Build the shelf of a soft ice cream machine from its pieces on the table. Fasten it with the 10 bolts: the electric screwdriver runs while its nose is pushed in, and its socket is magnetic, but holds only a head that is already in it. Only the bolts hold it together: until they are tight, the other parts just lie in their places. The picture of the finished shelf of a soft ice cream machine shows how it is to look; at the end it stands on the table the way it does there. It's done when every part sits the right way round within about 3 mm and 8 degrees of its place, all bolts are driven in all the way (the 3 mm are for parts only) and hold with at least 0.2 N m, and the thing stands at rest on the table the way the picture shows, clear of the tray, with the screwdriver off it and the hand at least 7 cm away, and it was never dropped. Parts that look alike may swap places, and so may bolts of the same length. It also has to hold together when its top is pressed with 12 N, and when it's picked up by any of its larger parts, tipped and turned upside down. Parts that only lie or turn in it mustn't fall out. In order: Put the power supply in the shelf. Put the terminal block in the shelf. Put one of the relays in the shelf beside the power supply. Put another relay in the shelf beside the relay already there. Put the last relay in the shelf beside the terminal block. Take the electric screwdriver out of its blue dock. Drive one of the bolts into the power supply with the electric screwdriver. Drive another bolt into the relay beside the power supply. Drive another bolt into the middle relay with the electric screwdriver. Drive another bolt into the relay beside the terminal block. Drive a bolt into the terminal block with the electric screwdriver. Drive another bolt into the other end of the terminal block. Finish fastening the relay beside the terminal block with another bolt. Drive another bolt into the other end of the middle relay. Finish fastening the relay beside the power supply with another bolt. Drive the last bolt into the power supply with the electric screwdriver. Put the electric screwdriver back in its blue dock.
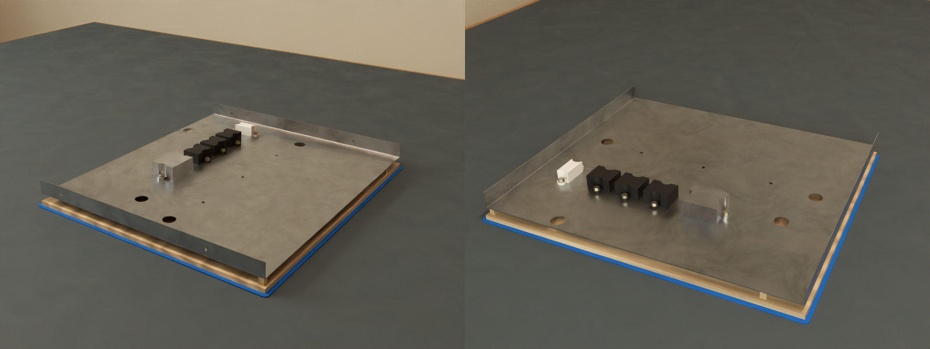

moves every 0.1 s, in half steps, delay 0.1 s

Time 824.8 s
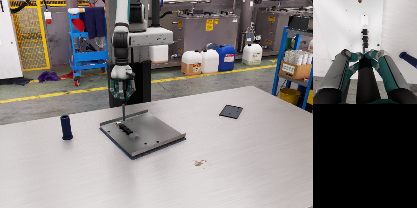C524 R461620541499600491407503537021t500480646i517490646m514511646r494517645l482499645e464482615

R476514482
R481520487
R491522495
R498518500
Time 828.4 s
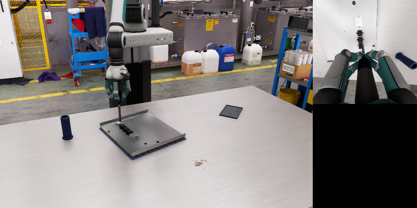C524 R457618538500599490407504537021t500479646i517492646m511512646r491516645l480497645e462482615

R548478520500490500500r522464462
R573476532500484500500
R589476535498482500500i461518463
R596482536500480500500l544506462
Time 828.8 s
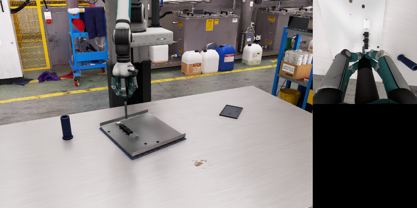C524 R469615542501599490404504529021t500479646i516491646m512511646r492516645l480498645e469477620

R600488535500478500500i461518463
R599494533500478498500
R599494533500478498500
R597492534500478500500i461518463
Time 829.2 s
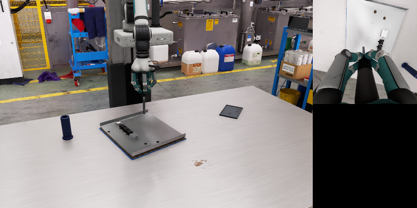C524 R488613548502599489401503515021t500479646i516491646m513511646r493516645l480498645e476475623

R597492534500480500500
R600494535500480498500
R600496535500478498500
R597498534500478500500m473469464
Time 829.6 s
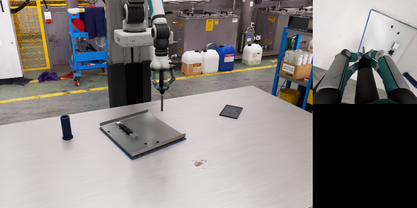C524 R510612555503599489400503500021t500479646i516490646m513511646r493516645l480499645e486474626

R597500534500478500500
R598502536500478498500
R598500537500478498500t499533476
R598500536500480500500t499533476
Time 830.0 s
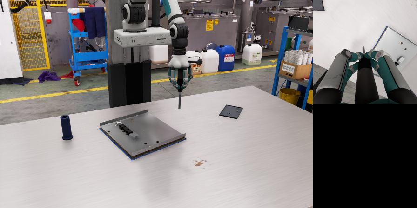C524 R531613562504599490401503483021t500480646i516490646m513511646r493516645l481499645e495475629

R595504534500480500500t499533476
R595508534500478498500t499533475i461517463
R595512534500478498500t499533475
R600514535500480500500t499533475r520464463
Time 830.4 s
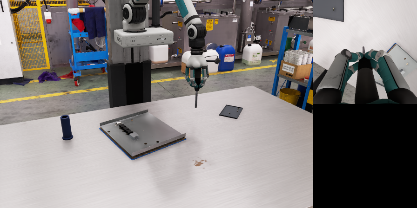C524 R553614569506599490405502468021t500479646i516490646m513511646r493516645l481499645e506479632

R598512536500480500500t499533475
R594512538500478498500t499533475i461518463
R589518535500480498500t499533475
R588524529500482498500t499533475
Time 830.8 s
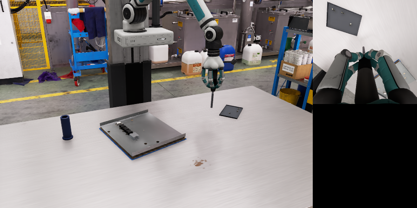C524 R577619578507599491412502452021t500479646i516490646m513511646r494517644l481499645e519487634

R569524522500486498500t499533476
R541520515500490500500t499533476
R516508507t499533475
Rt499533475
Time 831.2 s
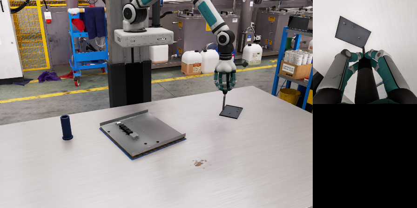C524 R590624582507599492417501444021t500479646i516490646m513511646r494517644l481499645e526494635

R496496501t499533475
R496496501500500498500t499533475
Rt499533475
Rt499533475
